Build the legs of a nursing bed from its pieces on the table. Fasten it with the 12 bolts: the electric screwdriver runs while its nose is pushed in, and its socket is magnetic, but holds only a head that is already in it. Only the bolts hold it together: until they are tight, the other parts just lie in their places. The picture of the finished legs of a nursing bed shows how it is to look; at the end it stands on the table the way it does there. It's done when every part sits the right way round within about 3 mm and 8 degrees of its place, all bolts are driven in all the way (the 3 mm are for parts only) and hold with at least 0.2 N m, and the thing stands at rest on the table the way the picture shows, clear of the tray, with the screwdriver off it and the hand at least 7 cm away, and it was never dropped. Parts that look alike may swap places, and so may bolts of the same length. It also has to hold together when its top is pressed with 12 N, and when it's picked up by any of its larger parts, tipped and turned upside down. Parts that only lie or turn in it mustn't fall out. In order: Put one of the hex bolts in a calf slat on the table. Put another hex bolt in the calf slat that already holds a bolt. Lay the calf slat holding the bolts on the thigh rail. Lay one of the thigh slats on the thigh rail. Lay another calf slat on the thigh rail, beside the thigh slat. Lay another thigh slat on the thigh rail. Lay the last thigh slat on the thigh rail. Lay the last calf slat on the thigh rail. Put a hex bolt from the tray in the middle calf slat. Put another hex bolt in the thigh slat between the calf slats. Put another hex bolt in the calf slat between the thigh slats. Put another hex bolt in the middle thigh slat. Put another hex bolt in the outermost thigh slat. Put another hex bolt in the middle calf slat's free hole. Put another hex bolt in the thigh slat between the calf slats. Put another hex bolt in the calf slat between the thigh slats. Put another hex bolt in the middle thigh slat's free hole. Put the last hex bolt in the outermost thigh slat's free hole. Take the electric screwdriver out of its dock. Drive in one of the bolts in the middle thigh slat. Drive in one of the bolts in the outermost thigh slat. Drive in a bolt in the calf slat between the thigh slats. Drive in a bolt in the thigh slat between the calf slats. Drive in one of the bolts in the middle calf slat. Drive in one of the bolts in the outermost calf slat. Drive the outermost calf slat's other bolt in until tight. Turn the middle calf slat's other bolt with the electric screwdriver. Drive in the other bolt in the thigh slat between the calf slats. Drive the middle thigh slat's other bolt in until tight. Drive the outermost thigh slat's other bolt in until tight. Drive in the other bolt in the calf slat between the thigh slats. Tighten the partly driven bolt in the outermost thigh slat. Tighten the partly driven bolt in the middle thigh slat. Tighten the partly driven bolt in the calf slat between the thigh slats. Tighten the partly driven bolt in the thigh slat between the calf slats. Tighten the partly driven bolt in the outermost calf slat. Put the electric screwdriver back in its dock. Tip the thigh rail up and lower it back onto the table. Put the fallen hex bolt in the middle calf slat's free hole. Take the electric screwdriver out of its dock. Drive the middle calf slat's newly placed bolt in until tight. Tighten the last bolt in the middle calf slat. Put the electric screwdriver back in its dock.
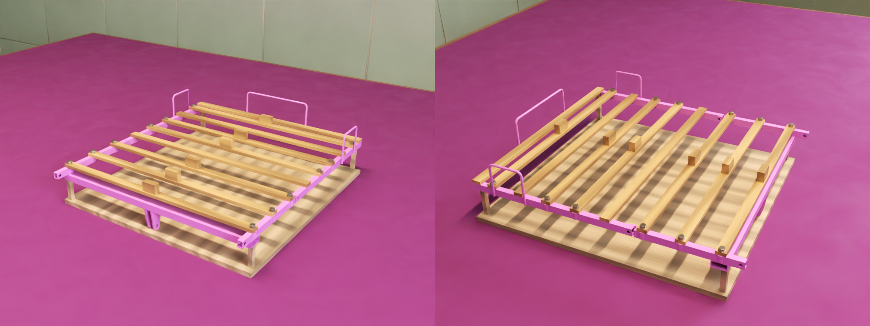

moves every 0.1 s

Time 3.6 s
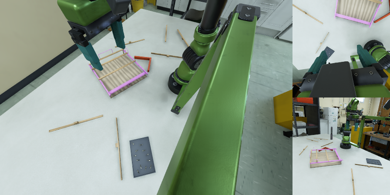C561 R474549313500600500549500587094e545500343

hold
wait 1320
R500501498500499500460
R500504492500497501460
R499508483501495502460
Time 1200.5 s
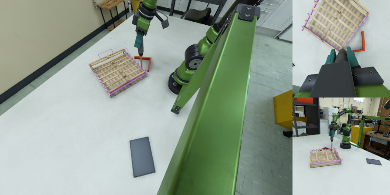C561 R489578373467594504511500599035e578502346

R501505500
R501505500
R500505500
R501505500
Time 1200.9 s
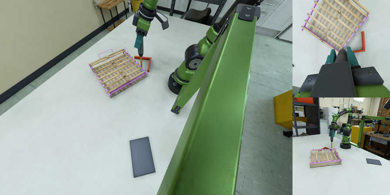C561 R489579373467594504511499599035e578502346

R501506499
hold
hold
hold
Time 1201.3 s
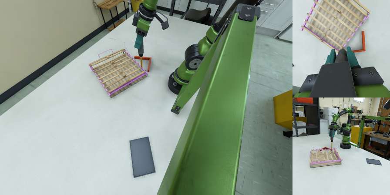C561 R489579373467594504511500599035e578502346

hold
hold
hold
hold
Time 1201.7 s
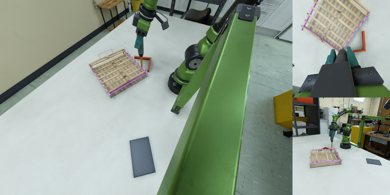C561 R489580373467594504511500599035e578502346

hold
hold
hold
hold
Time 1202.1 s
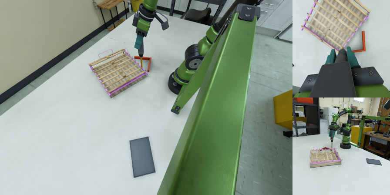C561 R489580373467594504511500599035e578502346

hold
hold
hold
hold
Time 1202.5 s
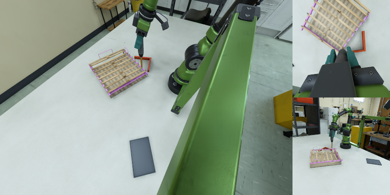C561 R489580373467594504511500599035e578502346

hold
R501503500
R500500500
R500498500
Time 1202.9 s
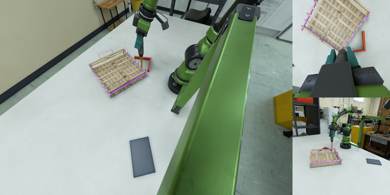C561 R489579373467594504511500599035e578502346

hold
hold
hold
hold
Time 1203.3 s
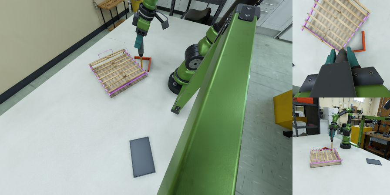C561 R489579373467594504511500599035e578502346

hold
hold
hold
hold
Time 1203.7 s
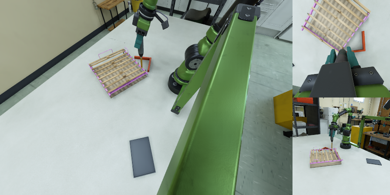C561 R489579373467594504511500599035e578502346

hold
R500500500
R500498500
R500496500
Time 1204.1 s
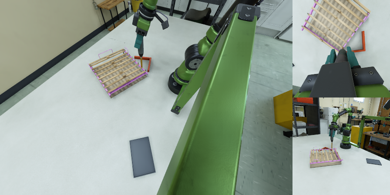C561 R489579373467594504511500599035e578502346

R500493500
R501492496
R502493491
R501495491
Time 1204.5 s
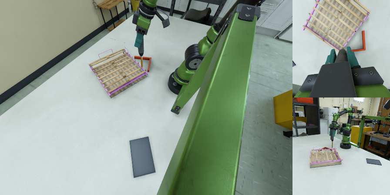C561 R490577372468595504511500599035e580503345

R500497495
hold
hold
hold
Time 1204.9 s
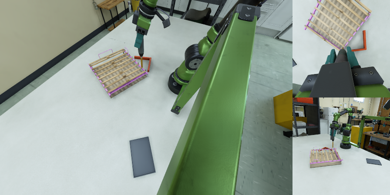C561 R490576370467594504511500599035e580503345

hold
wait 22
R501499500500501500500
R501497500500503500500
R503496499500507500500
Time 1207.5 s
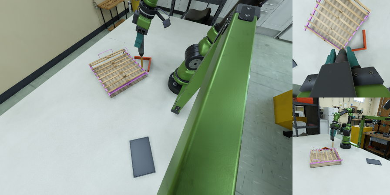C561 R490576370468594505514500599035e581503345

R506495497500514500500
R509496496500520500500
R509498496500522500500
R508502497499519499500
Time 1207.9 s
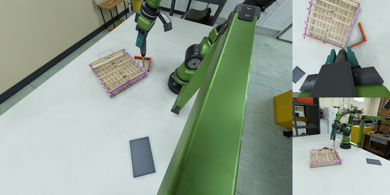C561 R493575369470594513538500592035e584504340

R506503498499512499500
R503503499500506500500
R501502499
hold
